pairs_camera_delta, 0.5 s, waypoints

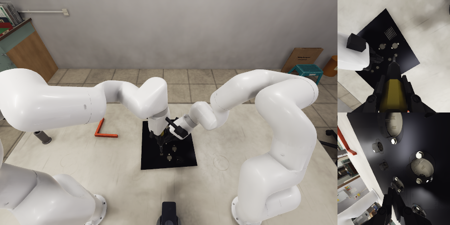R 0 145 890, -70 63 34, 71 56 42, 7. L -39 88 729, 1 66 75, -52 65 -56, 33. Camera 806, 0 -66 -75

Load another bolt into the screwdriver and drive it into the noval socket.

R: position x=+0 y=+4 z=+2 rotation rx=-0.4 ry=+0.2 rz=-0.1 grip=-1 | L: position x=+0 y=+4 z=+4 grip=-33
